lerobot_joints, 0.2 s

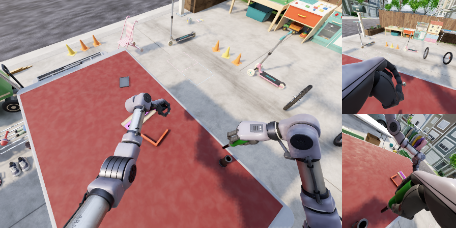R joints 14 39 121 80 -95 -41, 444 -279 1059, 8 7 -99, 24 97 9, 23, tips 16 28 124, 22 66 125, 5 67 125, -12 43 56, -28 40 51. L joints 48 -10 43 35 -65 -5, 670 15 930, -26 -58 -77, -95 31 9, 0, tips 16 -39 108, 21 -51 110, 5 -45 63, -12 -43 56, -28 -40 51. Torso joints 528. Base. Head 0 58. Camera 229 0 1627, 53 0 -85, 0 -100 0
{"right_j1.pos": 14.0, "right_j2.pos": 39.4, "right_j3.pos": 121.5, "right_j4.pos": 79.9, "right_j5.pos": -94.6, "right_j6.pos": -41.3, "right_grip.pos": 24, "right_thumb_x.pos": 15.6, "right_thumb_y.pos": 28.3, "right_thumb_z.pos": 124.1, "right_index_x.pos": 22.2, "right_index_y.pos": 66.0, "right_index_z.pos": 125.4, "right_middle_x.pos": 5.0, "right_middle_y.pos": 67.0, "right_middle_z.pos": 125.2, "right_ring_x.pos": -11.8, "right_ring_y.pos": 42.7, "right_ring_z.pos": 55.7, "right_little_x.pos": -27.7, "right_little_y.pos": 40.1, "right_little_z.pos": 51.1, "left_j1.pos": 47.9, "left_j2.pos": -9.5, "left_j3.pos": 42.8, "left_j4.pos": 35.3, "left_j5.pos": -65.0, "left_j6.pos": -5.3, "left_grip.pos": 0, "left_thumb_x.pos": 15.5, "left_thumb_y.pos": -38.7, "left_thumb_z.pos": 108.4, "left_index_x.pos": 21.2, "left_index_y.pos": -50.8, "left_index_z.pos": 109.6, "left_middle_x.pos": 5.0, "left_middle_y.pos": -45.0, "left_middle_z.pos": 62.8, "left_ring_x.pos": -11.7, "left_ring_y.pos": -42.5, "left_ring_z.pos": 56.1, "left_little_x.pos": -27.8, "left_little_y.pos": -40.4, "left_little_z.pos": 51.2, "t1.pos": 528.4, "forward.pos": 0.0, "left.pos": 0.0, "turn_left.pos": 0.0, "pan.pos": -0.1, "tilt.pos": 58.0}

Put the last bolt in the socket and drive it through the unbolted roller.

{"right_j1.pos": 17.3, "right_j2.pos": 35.9, "right_j3.pos": 121.1, "right_j4.pos": 81.0, "right_j5.pos": -95.0, "right_j6.pos": -47.2, "right_grip.pos": 9, "right_thumb_x.pos": 19.7, "right_thumb_y.pos": 58.4, "right_thumb_z.pos": 112.0, "right_index_x.pos": 21.2, "right_index_y.pos": 48.3, "right_index_z.pos": 119.4, "right_middle_x.pos": 5.0, "right_middle_y.pos": 51.6, "right_middle_z.pos": 118.7, "right_ring_x.pos": -11.6, "right_ring_y.pos": 42.4, "right_ring_z.pos": 56.0, "right_little_x.pos": -27.5, "right_little_y.pos": 40.1, "right_little_z.pos": 51.0, "left_j1.pos": 48.0, "left_j2.pos": -9.5, "left_j3.pos": 42.7, "left_j4.pos": 35.4, "left_j5.pos": -65.0, "left_j6.pos": -5.3, "left_grip.pos": 0, "left_thumb_x.pos": 19.0, "left_thumb_y.pos": -47.7, "left_thumb_z.pos": 104.2, "left_index_x.pos": 20.2, "left_index_y.pos": -42.0, "left_index_z.pos": 103.5, "left_middle_x.pos": 5.0, "left_middle_y.pos": -45.1, "left_middle_z.pos": 63.4, "left_ring_x.pos": -11.6, "left_ring_y.pos": -42.6, "left_ring_z.pos": 56.6, "left_little_x.pos": -27.5, "left_little_y.pos": -40.2, "left_little_z.pos": 51.8, "t1.pos": 528.5, "forward.pos": 0.1, "left.pos": -0.1, "turn_left.pos": 0.0, "pan.pos": 0.1, "tilt.pos": 58.0}
